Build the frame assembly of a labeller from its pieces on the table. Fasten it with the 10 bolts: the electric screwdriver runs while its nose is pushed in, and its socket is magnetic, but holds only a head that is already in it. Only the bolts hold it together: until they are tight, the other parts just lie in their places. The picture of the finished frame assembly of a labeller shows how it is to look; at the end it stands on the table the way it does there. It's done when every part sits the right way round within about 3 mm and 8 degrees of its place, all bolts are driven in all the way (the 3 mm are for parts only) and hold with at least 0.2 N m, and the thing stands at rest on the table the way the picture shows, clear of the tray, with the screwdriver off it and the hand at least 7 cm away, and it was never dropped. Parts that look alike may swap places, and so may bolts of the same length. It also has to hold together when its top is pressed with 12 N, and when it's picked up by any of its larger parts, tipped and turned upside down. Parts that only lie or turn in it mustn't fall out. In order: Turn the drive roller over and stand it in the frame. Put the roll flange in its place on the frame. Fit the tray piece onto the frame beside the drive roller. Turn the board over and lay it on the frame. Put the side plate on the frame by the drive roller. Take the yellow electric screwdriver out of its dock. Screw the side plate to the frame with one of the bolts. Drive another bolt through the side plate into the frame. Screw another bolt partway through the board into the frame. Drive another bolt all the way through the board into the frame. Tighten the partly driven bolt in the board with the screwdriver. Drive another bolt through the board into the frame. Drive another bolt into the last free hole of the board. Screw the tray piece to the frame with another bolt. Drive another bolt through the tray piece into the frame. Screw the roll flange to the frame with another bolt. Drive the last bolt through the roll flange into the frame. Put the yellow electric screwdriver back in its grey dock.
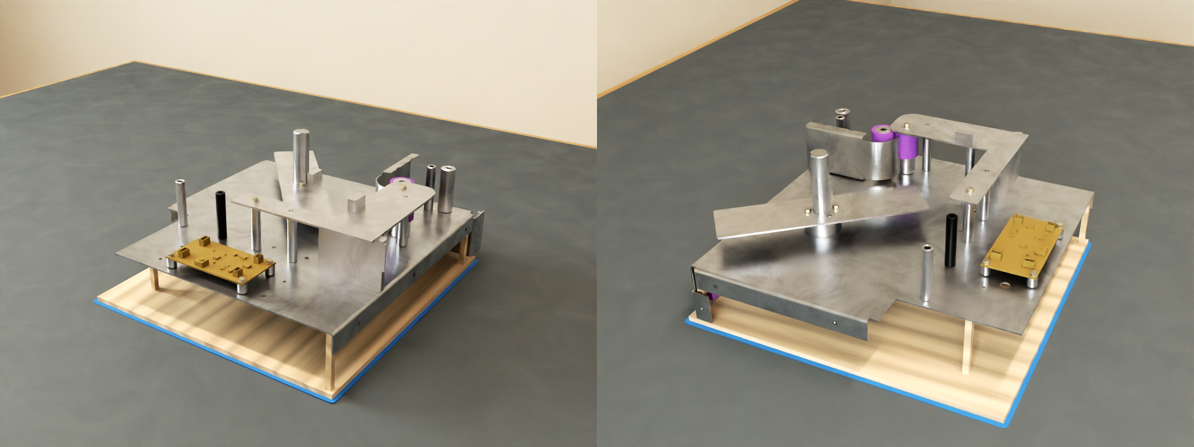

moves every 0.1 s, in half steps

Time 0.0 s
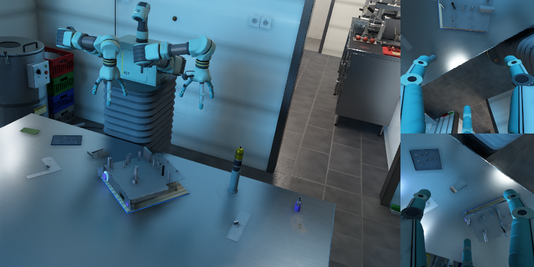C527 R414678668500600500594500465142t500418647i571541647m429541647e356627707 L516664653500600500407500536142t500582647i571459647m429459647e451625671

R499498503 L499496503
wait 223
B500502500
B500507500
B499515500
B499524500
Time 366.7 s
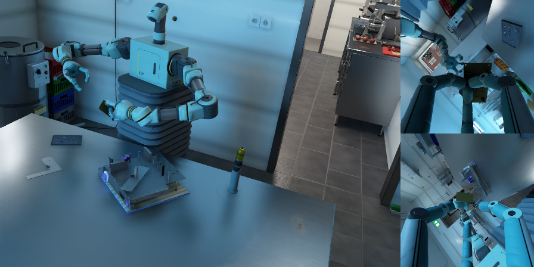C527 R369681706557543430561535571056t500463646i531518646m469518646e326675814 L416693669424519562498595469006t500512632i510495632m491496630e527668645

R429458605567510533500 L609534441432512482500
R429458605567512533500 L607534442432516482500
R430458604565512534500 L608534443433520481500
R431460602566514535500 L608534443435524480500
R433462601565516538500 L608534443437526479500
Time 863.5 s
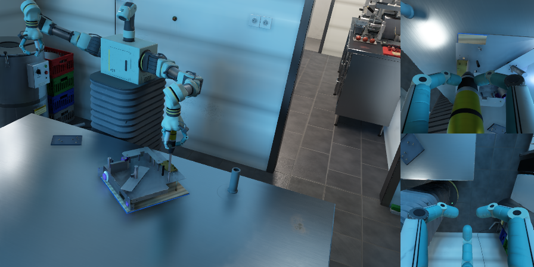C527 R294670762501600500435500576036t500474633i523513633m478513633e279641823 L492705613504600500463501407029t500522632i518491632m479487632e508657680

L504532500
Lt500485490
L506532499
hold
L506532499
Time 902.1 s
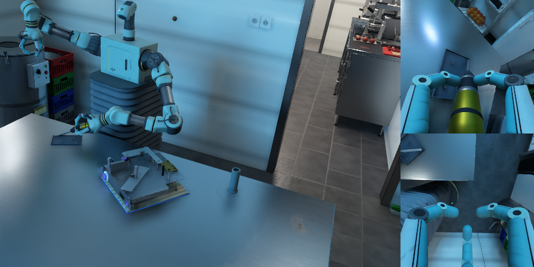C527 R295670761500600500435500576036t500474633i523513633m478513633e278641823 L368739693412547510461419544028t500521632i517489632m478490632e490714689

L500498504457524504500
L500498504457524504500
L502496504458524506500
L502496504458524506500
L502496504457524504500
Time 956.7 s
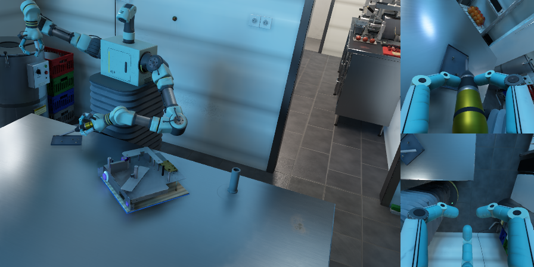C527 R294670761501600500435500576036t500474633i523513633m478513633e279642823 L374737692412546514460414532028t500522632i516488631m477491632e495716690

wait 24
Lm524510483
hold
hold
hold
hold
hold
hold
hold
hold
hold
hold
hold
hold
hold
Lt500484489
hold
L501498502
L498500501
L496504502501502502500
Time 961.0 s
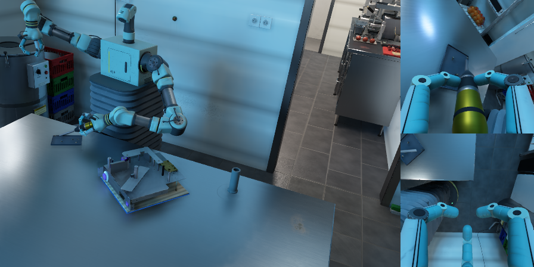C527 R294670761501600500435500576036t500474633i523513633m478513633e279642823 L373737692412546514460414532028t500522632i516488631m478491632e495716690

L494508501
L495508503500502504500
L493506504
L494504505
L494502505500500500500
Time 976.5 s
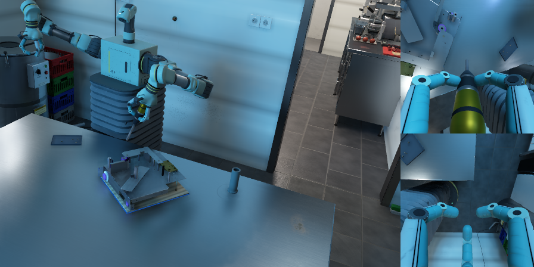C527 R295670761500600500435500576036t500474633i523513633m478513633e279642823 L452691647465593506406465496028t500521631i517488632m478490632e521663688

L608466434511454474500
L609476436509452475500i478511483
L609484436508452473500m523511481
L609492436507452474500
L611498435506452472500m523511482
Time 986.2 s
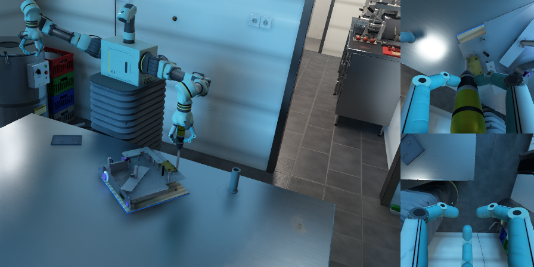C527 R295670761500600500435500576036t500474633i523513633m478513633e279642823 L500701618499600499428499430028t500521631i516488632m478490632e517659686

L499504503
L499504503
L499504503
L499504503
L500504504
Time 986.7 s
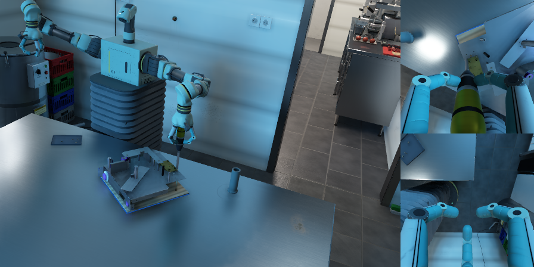C527 R295670761500600500435500576036t500474633i523513633m478513633e279642823 L500703618498600499428498430028t500521631i516488632m478490632e517660686

L500506504
L499494503
hold
Li478512481
hold
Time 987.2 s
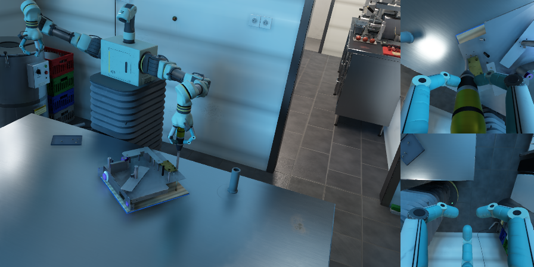C527 R295670761500600500435500576036t500474633i523513633m478513633e279642823 L500703618498600499428499430028t500521631i516488632m478491632e517660686

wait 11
Li478512480
hold
hold
hold
hold
hold
Lt500486492
hold
hold
hold
hold
hold
hold
hold
hold
hold
hold
L502502504
L502512504
L502522504
L501526502
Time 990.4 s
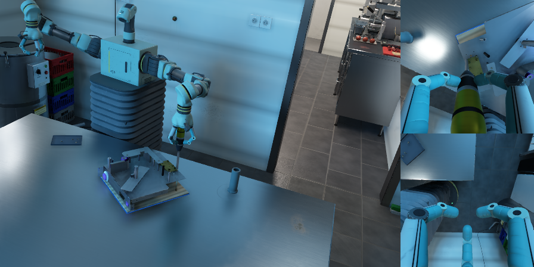C527 R295670762500600500435500576036t500474633i523513633m478513633e279642823 L500704619498600499428498430028t500522631i516488632m478491632e518660686

L501528502
L503530501i478512481m523511483
L503532501t500485491i480514483m523510484
L504532500i480514484
hold
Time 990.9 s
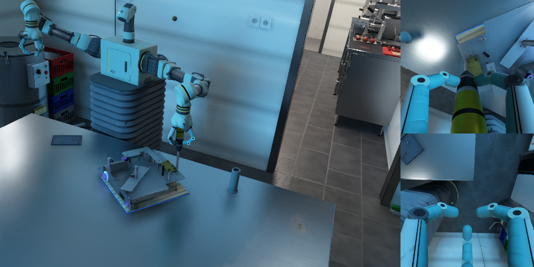C527 R294670762501600500435501576036t500474633i523513633m478513633e279642822 L499704619498600498428497430028t500521630i518488630m478490630e518661686

hold
L506532499
hold
hold
hold
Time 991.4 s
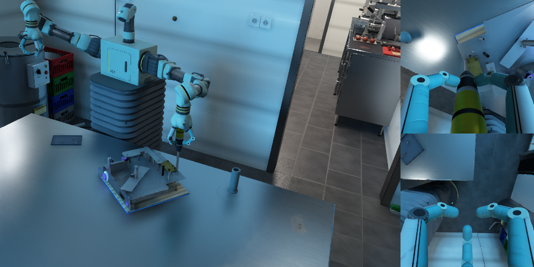C527 R294670762501600500435500576036t500474633i523513633m478513633e279641822 L499705619498600498428498430028t500521630i518488630m478489630e517661686

hold
L509532500
hold
hold
hold
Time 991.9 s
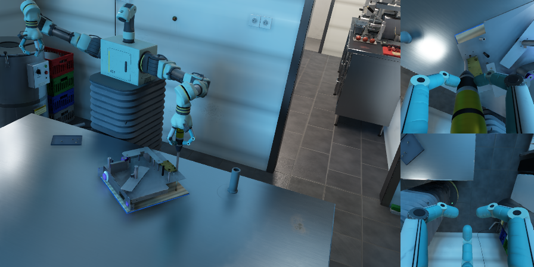C527 R294670762501600500435500576036t500474633i523513633m478513633e279641822 L499705619498600498428498430028t500521630i518488630m478489630e517661686

hold
L507532501
hold
hold
hold
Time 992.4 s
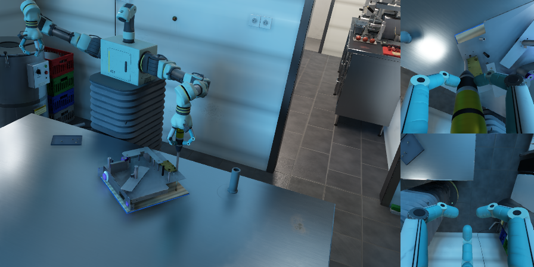C527 R294670762501600500435500576036t500474633i523513633m478513633e279641822 L499705619498600498428497430028t500521630i518488630m478489630e517661686

hold
L506532499
hold
hold
hold
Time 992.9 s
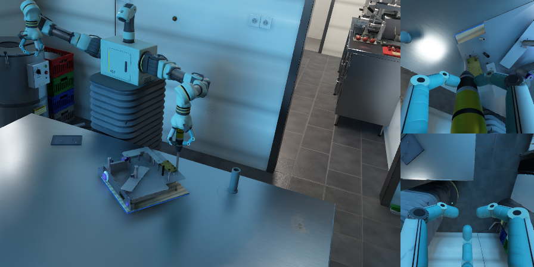C527 R294670762501600500435500576036t500474633i523513633m478513633e279641822 L499705619498600498428498430028t500521630i518488630m478489630e517661686

hold
L507532501
hold
hold
hold
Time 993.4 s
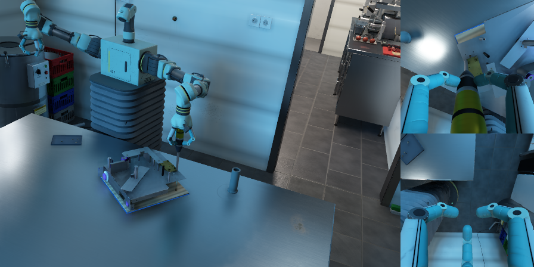C527 R294670762501600500435500576036t500474633i523513633m478513633e279641822 L499705619498600498428498430028t500521630i518488630m478489630e517661686

hold
L506532499
hold
hold
L507532501
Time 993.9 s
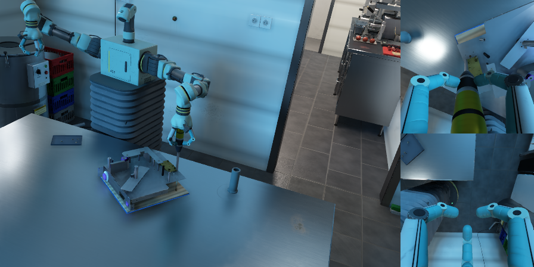C527 R294670762501600500435500576036t500474633i523513633m478513633e279641822 L500705619498600498429497430029t500521631i516486630m477491630e517661686

hold
hold
hold
hold
hold
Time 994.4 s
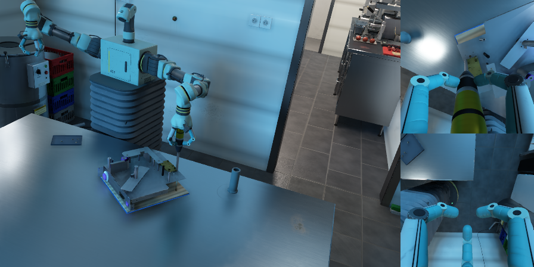C527 R294670762501600500435500576036t500474633i523513633m478513633e279641822 L500705619498600498428497430029t500521631i517487630m478491630e518661686

hold
hold
hold
hold
hold
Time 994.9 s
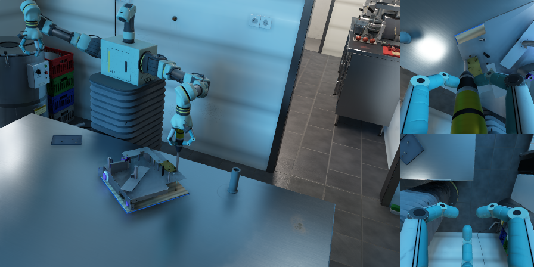C527 R294670762501600500435500576036t500474633i523513633m478513633e279641822 L500705619498600498428497430029t500521631i517487630m478491630e518661686

hold
hold
hold
hold
hold
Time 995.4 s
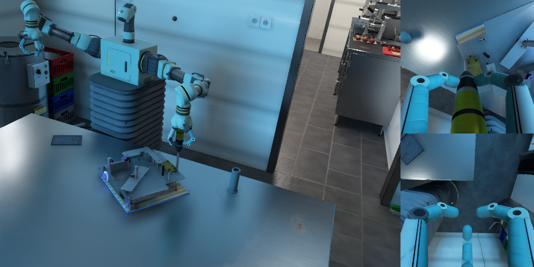C527 R294670762501600500435500576036t500474633i523513633m478513633e279641822 L500705619498600498428497430029t500521631i517487630m478491630e518661686

hold
hold
hold
hold
hold
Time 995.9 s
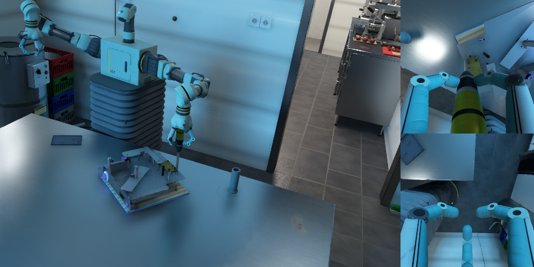C527 R294670762501600500435500576036t500474633i523513633m478513633e279641822 L500705619498600498428497430029t500521631i517487630m478491630e518661686

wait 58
L507528501
L507522501
L507512501
L505500502
L505488502
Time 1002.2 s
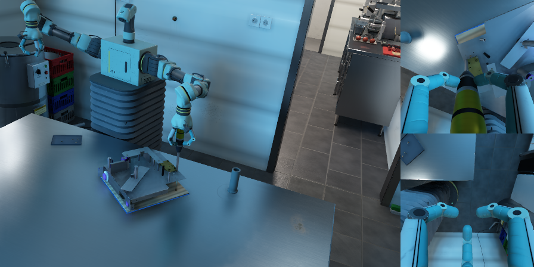C527 R294670761501600500435500576036t500474633i523513633m478513633e279642822 L500705618498600499428498430029t500522631i517487631m478491631e517661686

L502474504
L496458509500502500500
L481442515500506500500i479515482
L455428530500512500500t500485489i479514482
L429432542500520500500
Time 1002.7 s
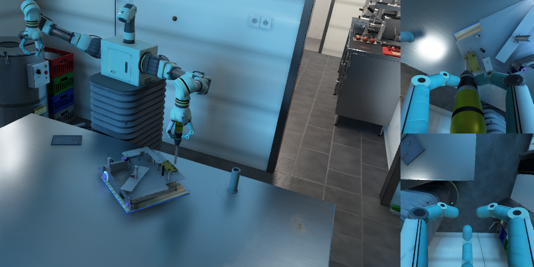C527 R295669761500600500435500576036t500474633i523513633m478513633e279642823 L498697620498600500426498432028t500522632i517488632m478491631e517657686

L408440553500526500500e496472500
L396450559500530500500
L389462563500532500500
L386476567500532500500
L384486568503534501500
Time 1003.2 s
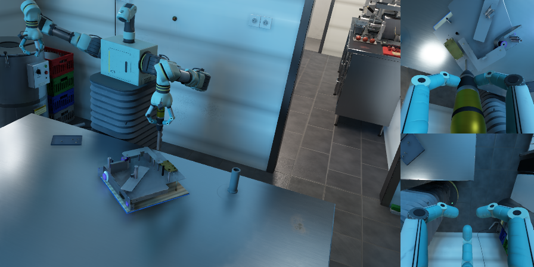C527 R295669761500600500435500576036t500474633i523513633m478513633e279641823 L476688631498600499414498449028t500522632i517488632m478491631e516653686

L382492568503534501500
L382494568503534501500
L385500569501534502500
L387504568501534502500t500485490
L389514567501534502500
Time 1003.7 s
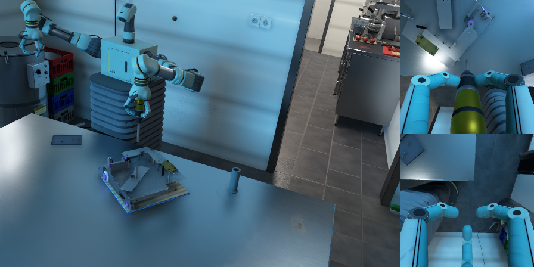C527 R295670761500600500435500576036t500474633i523513633m478513633e279641823 L452688645498600501404499472028t500522632i517488632m478491631e509653680

L389522567501532502500
L389530567501532502500
L389532567501532502500
L390534567501532502500
L389534565501532502500m522510484
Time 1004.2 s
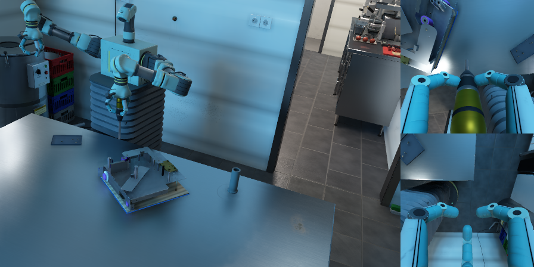C527 R295670761500600500435500576036t500474633i523513633m478513633e279641823 L425696660498600502400498498028t500522632i517488632m478491631e495656673

L388532566501534502500
L388532566501534502500
L389530565501534502500
L392532566501532502500
L392532566499532503500
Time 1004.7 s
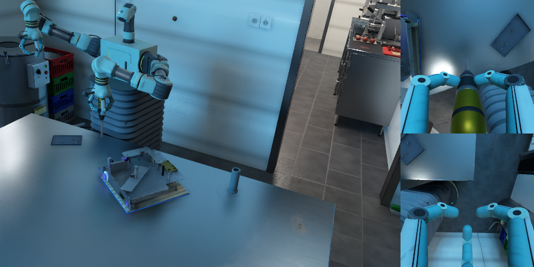C527 R294670761501600500435500576036t500474633i523513633m478513633e279641823 L404702672498600502402498520028t500522632i517488632m478491631e473661667

L392532566499532503500
L392532566499532503500
L389532565501532502500
L391532564501532502500m522511484
L392532561501532502500
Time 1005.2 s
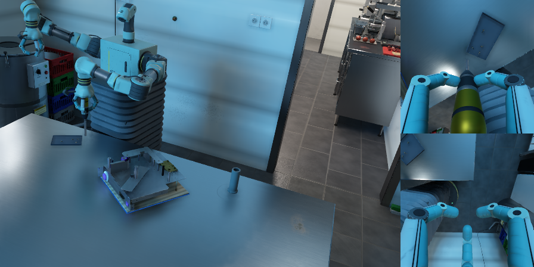C527 R294670761501600500435500576036t500474633i523513633m478513633e279641823 L380710686498600503410497542028t500522632i517488632m478491631e448664667

L403528556501530502500e393522524
L424520544501522502500i478513481
L450512530499516503500
L477506517
hold
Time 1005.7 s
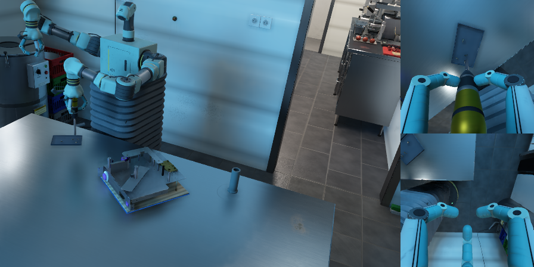C527 R294670762501600500435500576036t500474633i523513633m478513633e279641823 L365715695498600503417497556028t500522632i517488632m478491632e432667671

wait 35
Lm522511483
hold
hold
hold
hold
hold
hold
hold
hold
hold
hold
L502496499
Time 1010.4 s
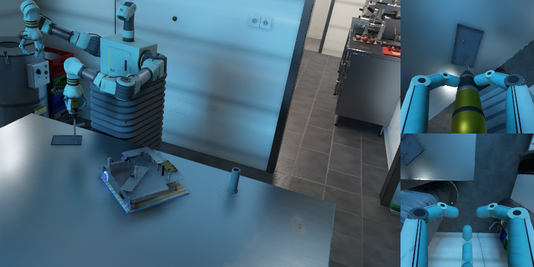C527 R294670761501600500435500576036t500474633i523513633m478513633e279641823 L364715695498600503418496557028t500522632i517488632m478491631e432667671

L499500498
L498504496
L495508496
L495508496i478513480
L495508496499500498500
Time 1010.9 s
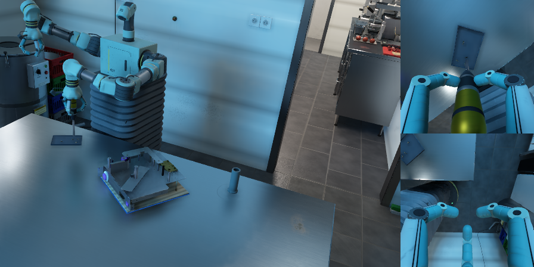C527 R294670761501600500435500576036t500474633i523513633m478513633e279641823 L363717694498600503418496557028t500522632i517488632m478491631e431668671

L498508496
L498508496
L498506496498500501500
L499504498
L502502499
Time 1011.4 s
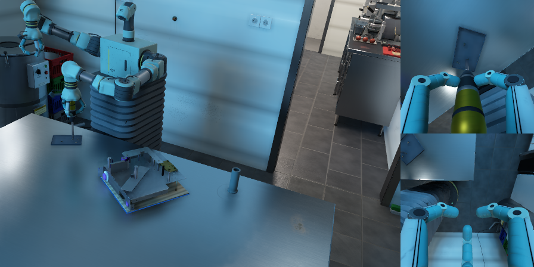C527 R294670761501600500435500576036t500474633i523513633m478513633e279641823 L362719693498600502418497556028t500522632i517488632m478491631e430669672

L503502501
L503502501
L503502501
L503502501
L503502501
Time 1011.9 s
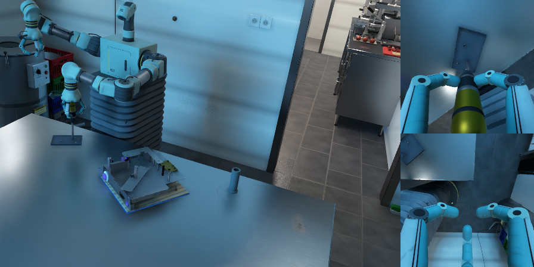C527 R294670761501600500435500576036t500474633i523513633m478513633e279641823 L362721692498600502418497557028t500522632i517488632m478491631e430670672

L503502501
L503496501m522512484
hold
hold
hold
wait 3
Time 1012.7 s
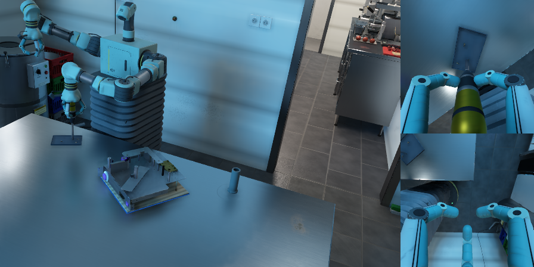C527 R294670761501600500435500576036t500474633i523513633m478513633e279641823 L362721692498600502418497556028t500522632i516488632m478491632e430670672

hold
hold
hold
hold
hold
hold
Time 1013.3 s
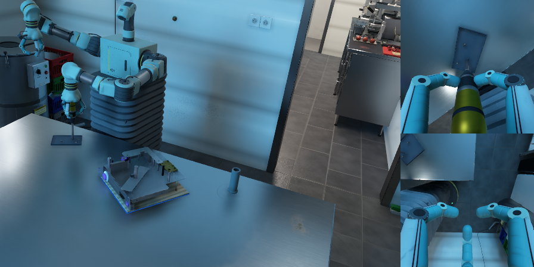C527 R294670762501600500435500576036t500474633i523513633m478513633e279641823 L362721692498600502418497556028t500522632i516488632m478491632e430670672

hold
hold
hold
hold
hold
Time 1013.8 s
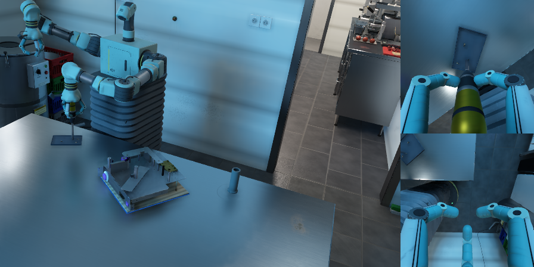C527 R294670762501600500435500576036t500474633i523513633m478513633e279641823 L362721692498600502418497556028t500522632i516488632m478491632e430670672

Lt500485491
hold
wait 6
L503498501500496500500
L505498502500476500500
L506498503500452500500
